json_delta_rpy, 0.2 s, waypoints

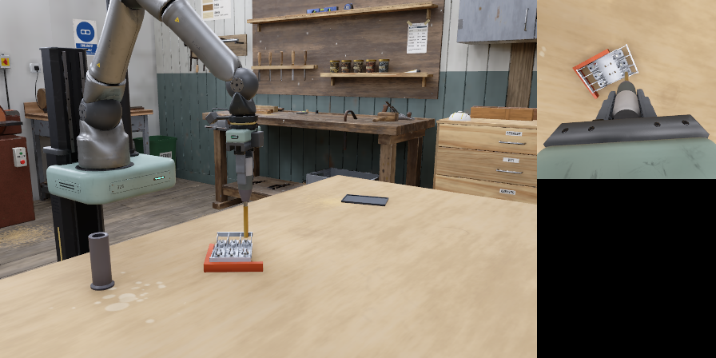R 529 65 182, 2 1 -100, -31 95 0, 36. Base. Camera 1267 -806 430, -59 77 -22, 79 61 0

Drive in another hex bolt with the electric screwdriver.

{"arm": {"position": {"x": -0.1, "y": 0.0, "z": 1.0}, "grip": 0.00}, "base": {"forward": 0.0, "left": 0.0, "turn_left": -0.1}}
